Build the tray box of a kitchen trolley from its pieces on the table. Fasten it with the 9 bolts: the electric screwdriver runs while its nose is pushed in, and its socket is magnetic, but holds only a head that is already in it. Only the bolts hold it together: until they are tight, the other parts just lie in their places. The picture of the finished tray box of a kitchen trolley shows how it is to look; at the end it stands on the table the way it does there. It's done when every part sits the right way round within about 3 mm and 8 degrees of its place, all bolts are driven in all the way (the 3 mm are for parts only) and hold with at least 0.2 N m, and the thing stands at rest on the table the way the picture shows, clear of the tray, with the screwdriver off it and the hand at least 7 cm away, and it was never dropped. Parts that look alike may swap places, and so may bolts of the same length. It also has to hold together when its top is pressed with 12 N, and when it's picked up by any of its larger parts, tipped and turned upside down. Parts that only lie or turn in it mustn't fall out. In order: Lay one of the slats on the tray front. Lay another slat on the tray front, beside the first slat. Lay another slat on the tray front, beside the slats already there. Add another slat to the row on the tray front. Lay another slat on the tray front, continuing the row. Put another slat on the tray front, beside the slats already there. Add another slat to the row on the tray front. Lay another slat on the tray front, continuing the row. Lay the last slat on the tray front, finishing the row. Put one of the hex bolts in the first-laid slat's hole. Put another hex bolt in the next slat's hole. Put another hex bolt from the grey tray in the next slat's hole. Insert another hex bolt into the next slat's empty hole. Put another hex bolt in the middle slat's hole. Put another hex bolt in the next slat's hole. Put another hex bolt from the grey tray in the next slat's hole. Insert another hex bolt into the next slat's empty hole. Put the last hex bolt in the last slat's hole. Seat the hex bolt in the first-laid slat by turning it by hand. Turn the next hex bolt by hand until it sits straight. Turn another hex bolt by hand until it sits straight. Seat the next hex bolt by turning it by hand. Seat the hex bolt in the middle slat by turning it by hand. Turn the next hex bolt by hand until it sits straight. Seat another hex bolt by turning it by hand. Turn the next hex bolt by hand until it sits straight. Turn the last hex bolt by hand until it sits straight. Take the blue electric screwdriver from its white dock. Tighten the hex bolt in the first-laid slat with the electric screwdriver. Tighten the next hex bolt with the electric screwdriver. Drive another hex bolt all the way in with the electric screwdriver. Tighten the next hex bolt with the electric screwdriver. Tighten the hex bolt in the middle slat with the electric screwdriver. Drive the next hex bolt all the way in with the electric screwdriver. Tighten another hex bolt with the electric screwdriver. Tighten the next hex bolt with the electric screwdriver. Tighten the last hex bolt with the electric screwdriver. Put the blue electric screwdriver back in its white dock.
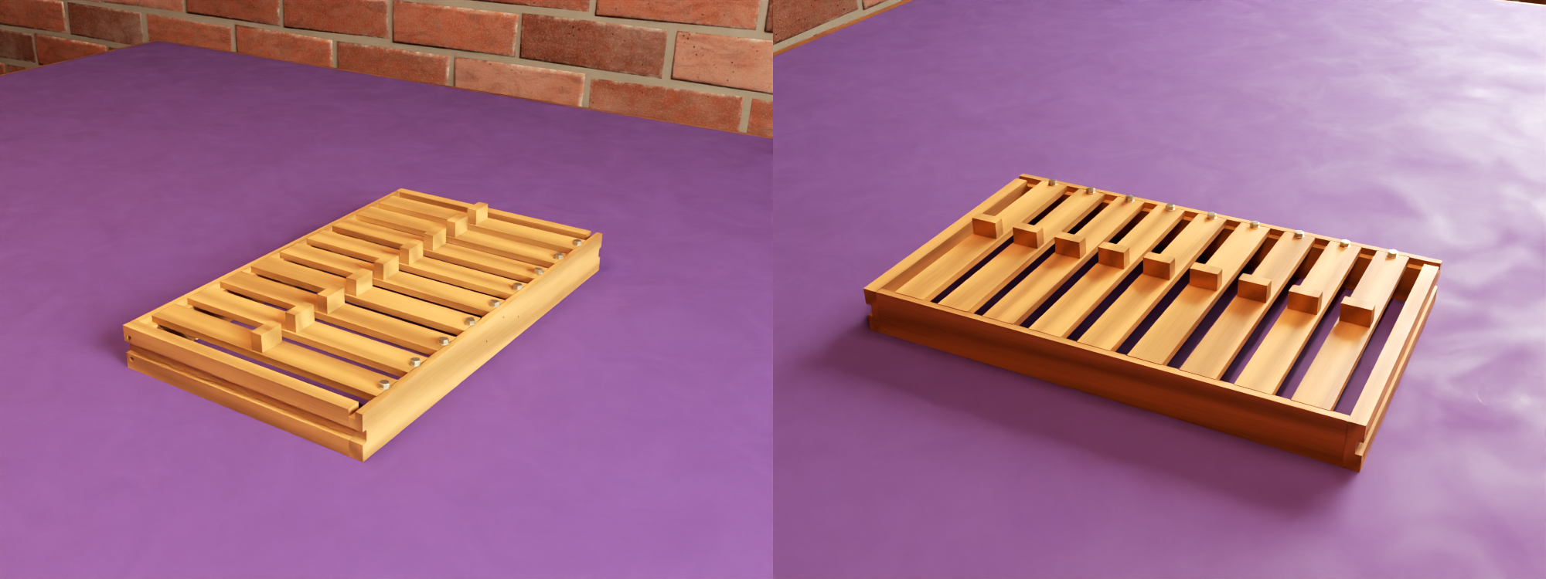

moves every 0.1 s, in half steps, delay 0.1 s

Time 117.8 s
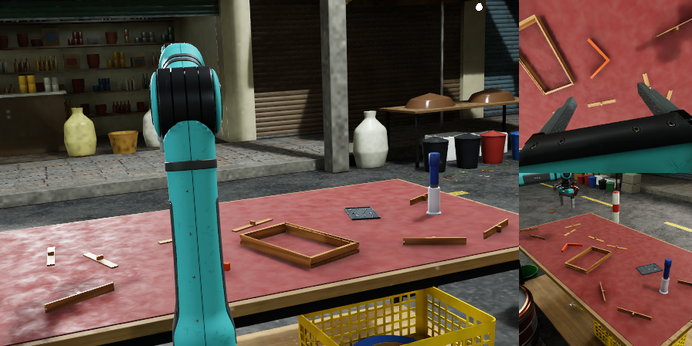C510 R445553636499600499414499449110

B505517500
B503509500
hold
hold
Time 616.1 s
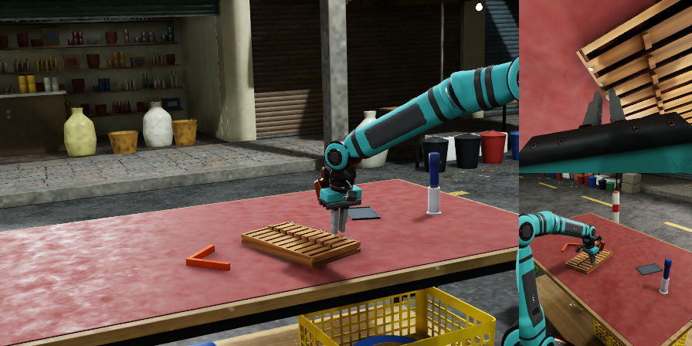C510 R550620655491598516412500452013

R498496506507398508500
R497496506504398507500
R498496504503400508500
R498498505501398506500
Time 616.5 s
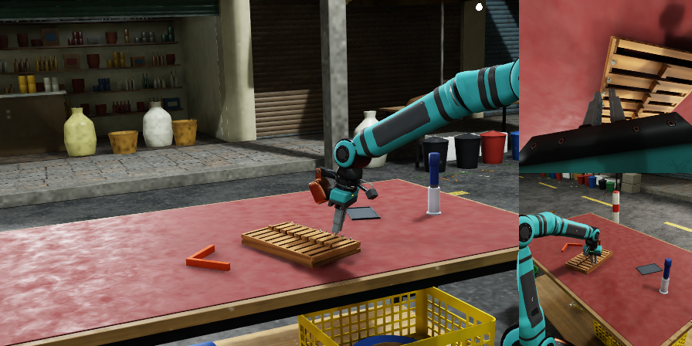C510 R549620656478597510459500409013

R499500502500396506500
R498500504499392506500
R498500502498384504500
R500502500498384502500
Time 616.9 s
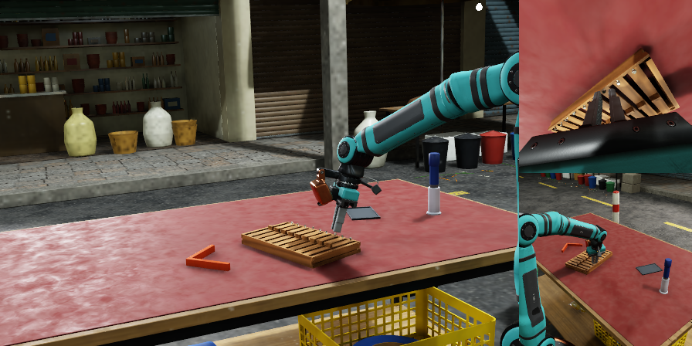C510 R548620657473596494522500403013

R498508499497416501500
R501512498497458501500
R501510499
R503508497500498500500
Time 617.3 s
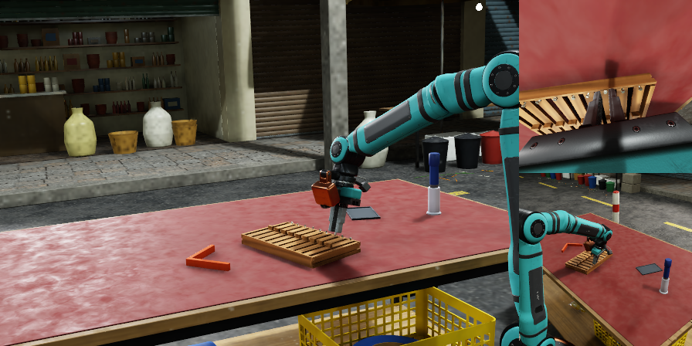C510 R548622657479595479570500428013

hold
R501500499500500500494
hold
hold
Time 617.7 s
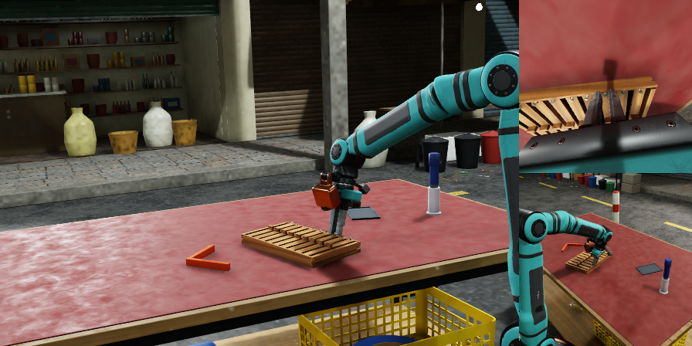C510 R548623657479595479570500429009

R500498500500500500497
hold
hold
R501498499501494499500
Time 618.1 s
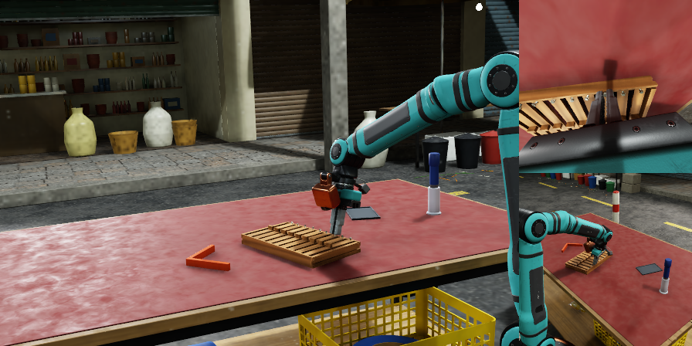C510 R548623657479595479570500429006

R501498499507462496500
R500496497514426492500
R500496497520400490500
R499496496522392490500
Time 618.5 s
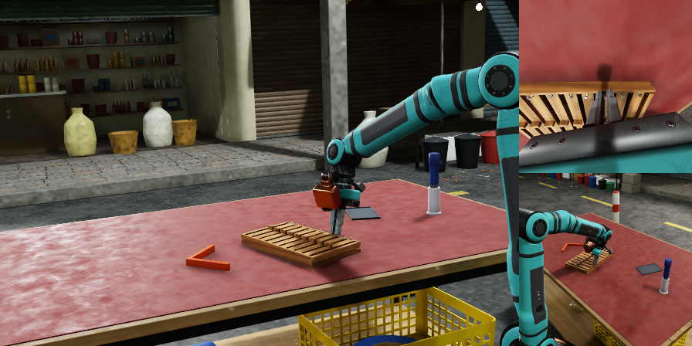C510 R548623657485597479583500444006

R501496497524392494500
R501498498524392498500
R502498498524392504500
R502496498524396506500
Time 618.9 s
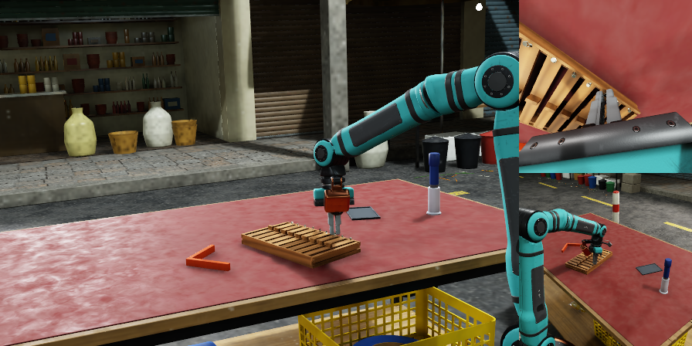C510 R548623657500599489600501509006

R502496499515428504500
hold
R501498498502492501500
R501498498
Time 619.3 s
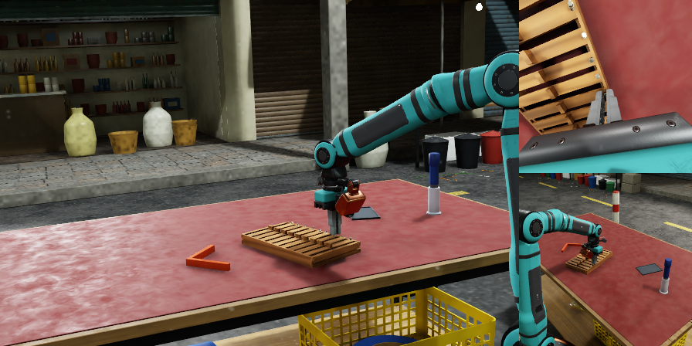C510 R548623656500600500584500554006

hold
hold
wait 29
R502498501
hold
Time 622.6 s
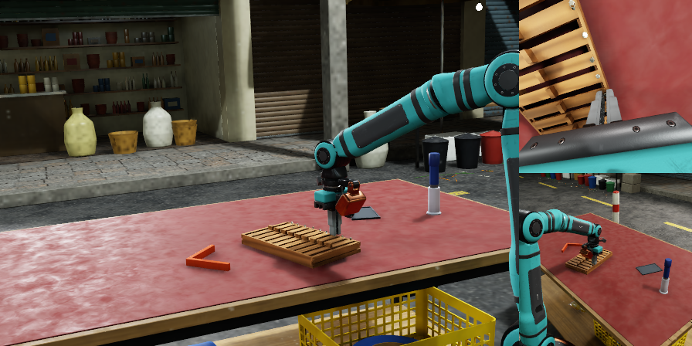C510 R548623656500600500584500554006

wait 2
R501500498
R500502500500508500500
R500502500500544500500
R500502500500586500500
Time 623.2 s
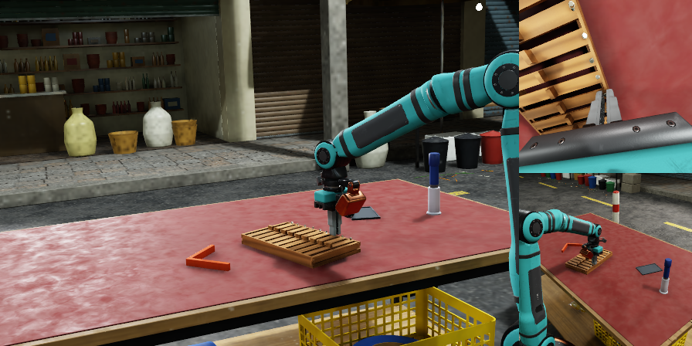C510 R548623657500600500585500553006

R501500498500616500500
R501500498500626500500
R500500498500630502500
R500500498502634502500
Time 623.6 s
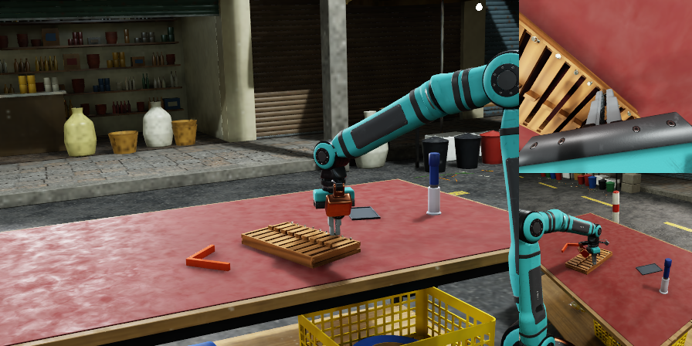C510 R548623657501600500600499495006

R500500500500634502500
R500500500501636502500
R500500500501634502500
R500500500502634501500
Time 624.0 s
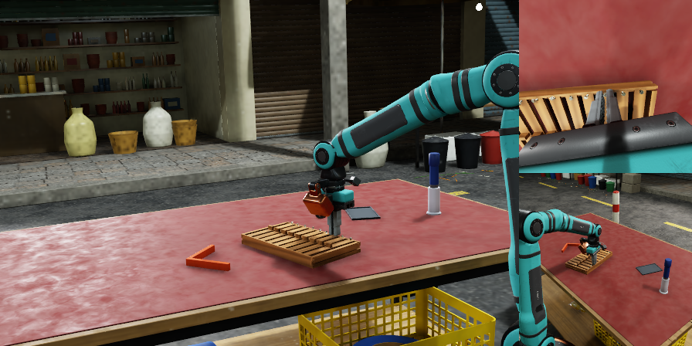C510 R548623656501600500564499423006

R500500500502634501500
R500500500501636502500
R500502502502636502500
R500502502502634502500
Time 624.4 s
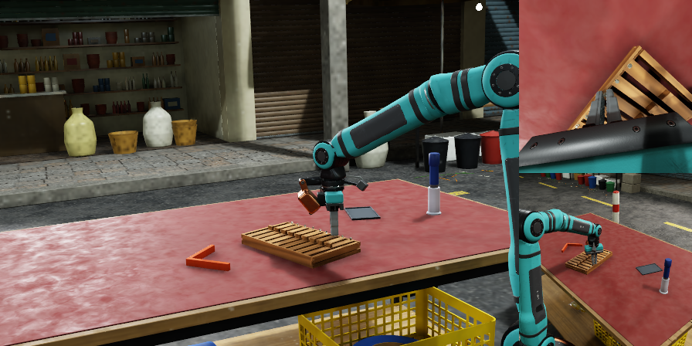C510 R548623656501600499496499400006

R501502502501634502500
R501502502501634502500
R501502501501636501500
R502502501503634499500
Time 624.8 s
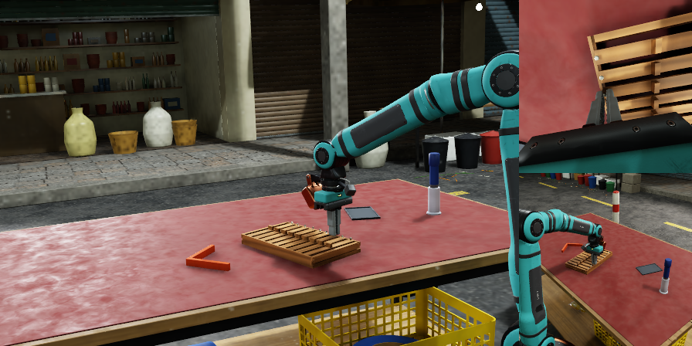C510 R548623657500600499417499444006

R504502501502634501500
R504502501502634500500
R504502502502636500500
R502502501502636500500
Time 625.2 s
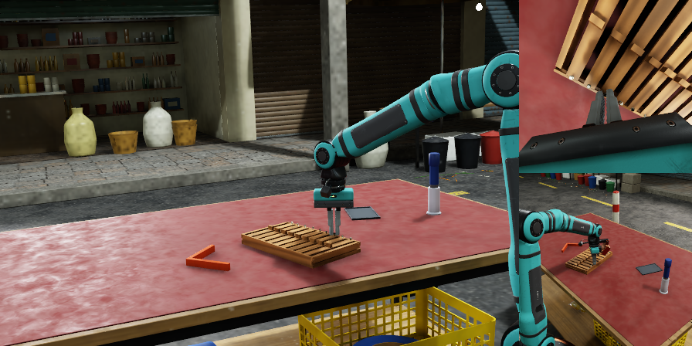C510 R548623657499600499403500524006

R503502501502634499500
R503502500500634500500
R503502500500632500500
R503502499500632500500
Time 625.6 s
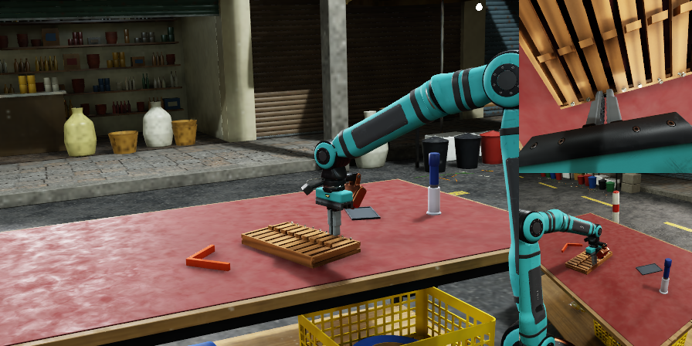C510 R548623657499600500453500588006

R502502499501630498500
R502502498500628500500
R502502500500600500500
R502502499500558500508
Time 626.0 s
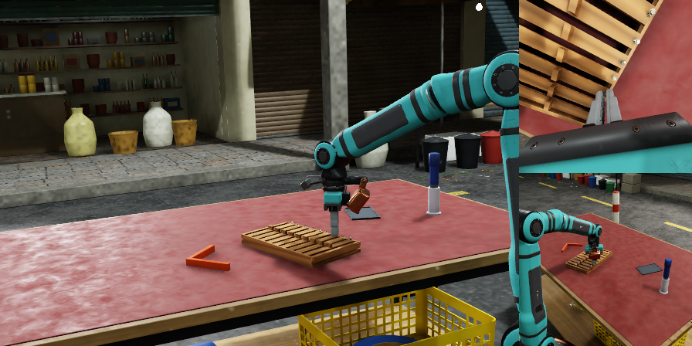C510 R548623657499600500532500595006

hold
hold
hold
R503496498
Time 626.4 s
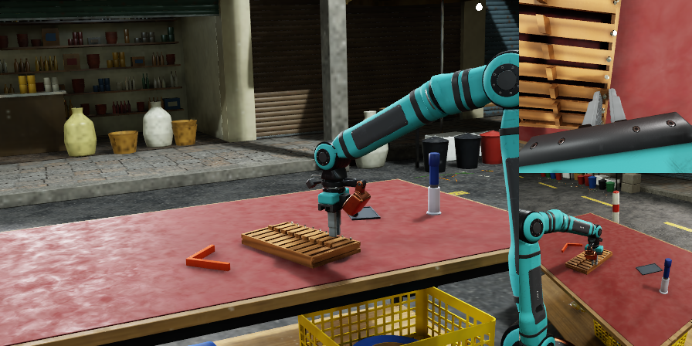C510 R548624657500600500555500584014

hold
hold
hold
hold
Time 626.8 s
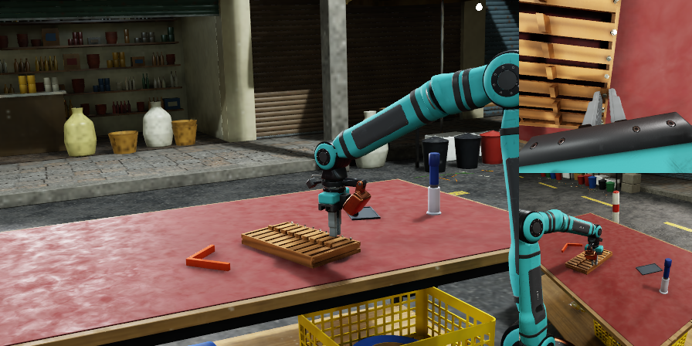C510 R548624657500600500555500584014

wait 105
R502496499
R502490499
R502484499500490500500
R500482500500450500500
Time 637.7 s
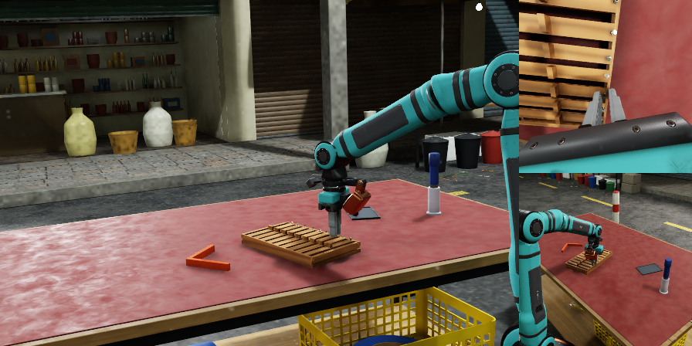C510 R548623657500600500555500584014

R500486500502406499500
R500490500501378497500
R500494500501370496500
R498496502500370496500
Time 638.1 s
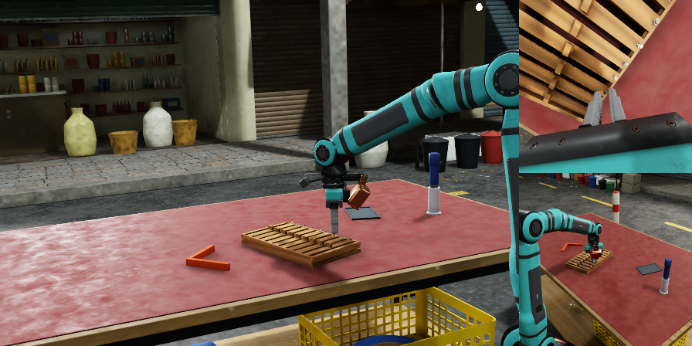C510 R548621657500600500501500600014

R498498504500368496500
R496498505503368497500
R497496505504368497500
R496496505505368497500
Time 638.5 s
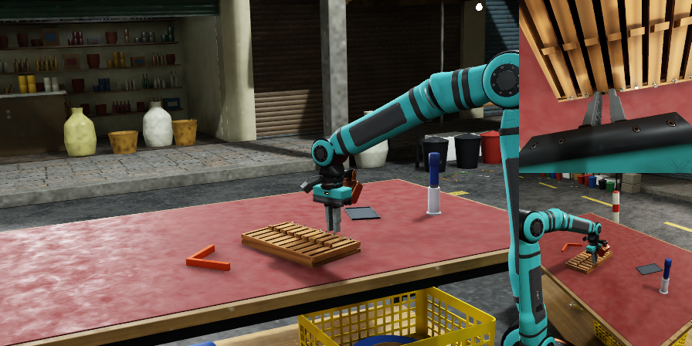C510 R547621658502600502428500569014

R495496506506370498500
R495496507506372499500
R496496507506374500500
R496496506506376502500
